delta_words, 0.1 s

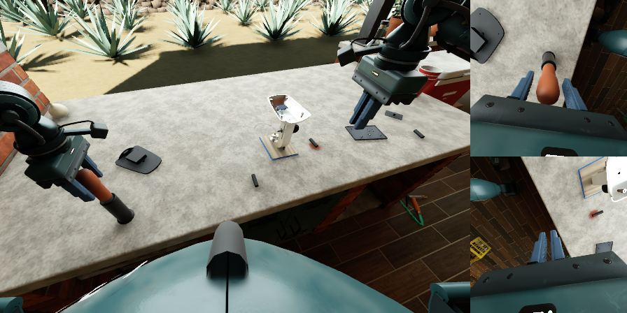R 278 238 332, 0 100 0, -8 0 100, 9. L -337 351 238, 2 100 1, 23 0 -97, 56. Base. Camera 526, 0 73 68, 100 0 0

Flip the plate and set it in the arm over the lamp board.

R right 0 close 1 L right 1 up 32 away 1 tipaway 0 B500500500
